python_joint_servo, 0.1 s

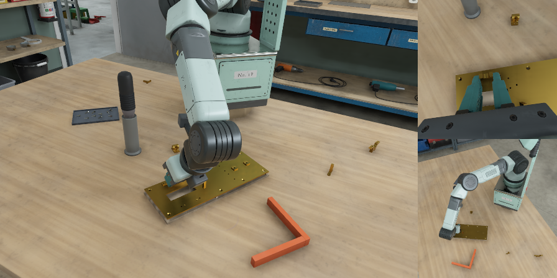R joints -51 82 36 59 -58 89 -13, 281 406 42, 19 -59 -79, -95 -30 0, 23. Camera 400 960 506, -28 -80 -53, -95 31 4
arm.servo_j([-0.885, 1.437, 0.628, 1.032, -1.012, 1.546, -0.233])
arm.gripper.move(0.023)

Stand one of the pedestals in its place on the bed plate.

arm.servo_j([-0.880, 1.433, 0.627, 1.042, -1.013, 1.542, -0.230])
arm.gripper.move(0.000)
